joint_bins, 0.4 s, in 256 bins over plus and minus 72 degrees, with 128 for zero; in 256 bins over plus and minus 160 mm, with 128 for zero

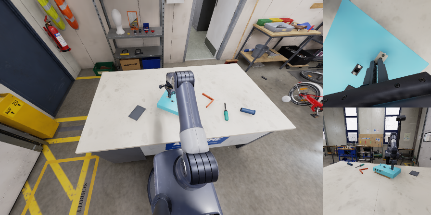R joints 0 76 43 0 60 69, 686 3 80, -1 0 -100, 93 36 0, 6. Torso joints 586. Base. Head -6 54. Camera 15 146 843, 58 -6 -81, -10 -99 0

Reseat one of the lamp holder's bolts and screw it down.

128 128 127 128 129 138 49 128 128 128 128 128 128
